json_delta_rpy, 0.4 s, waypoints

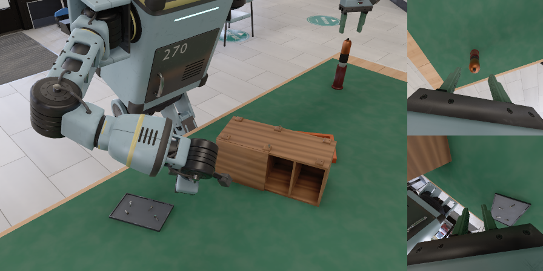R 376 -270 106, -60 23 -77, 50 -64 -58, 28. L 314 656 253, 0 0 -100, -57 -82 0, 62. Base. Camera 945 -726 752, -59 56 -58, 69 72 -1

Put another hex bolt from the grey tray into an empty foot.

{"right": {"position": {"x": -46.9, "y": -81.9, "z": -28.4}, "rotation": {"roll": -26.6, "pitch": 6.3, "yaw": -23.9}}, "left": {"position": {"x": -0.2, "y": -0.3, "z": 0.6}}, "base": {"forward": -0.1, "left": 0.1, "turn_left": 0.0}}
